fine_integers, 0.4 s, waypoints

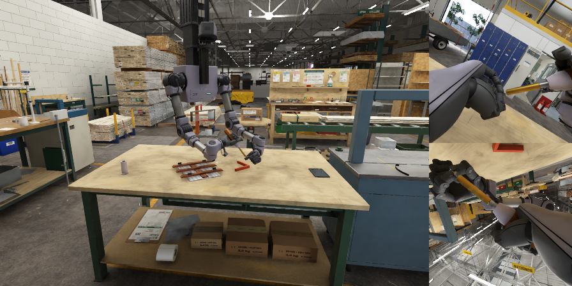R 472 34 1038, 48 71 52, -59 70 -41, 0, tips 35 62 104, 21 37 69, 5 35 69, -11 31 65, -25 29 62. L 524 23 894, -7 -97 -25, -95 14 -28, 0, tips 15 -42 108, 21 -52 109, 5 -44 68, -11 -41 61, -27 -38 55. Base. Camera 1530 -1013 1384, -76 59 -26, 61 79 0
47158,3380,103792,-6938,7647,4418,0,3477,6202,10388,2105,3681,6866,500,3548,6863,-1055,3140,6459,-2523,2918,6198,52419,2334,89427,11424,-16635,12249,0,1530,-4177,10770,2136,-5239,10863,500,-4358,6826,-1146,-4057,6090,-2723,-3811,5535,0,0,0

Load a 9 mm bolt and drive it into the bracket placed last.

47255,3343,103811,-6957,7715,4344,0,3393,6507,10228,2203,4663,5747,500,4562,5736,-1155,4245,5170,-2746,3944,4429,52446,2311,89596,11312,-16549,12532,0,1662,-4299,10675,2138,-4875,10594,500,-4376,6769,-1164,-4103,6057,-2744,-3805,5543,4,-2,0
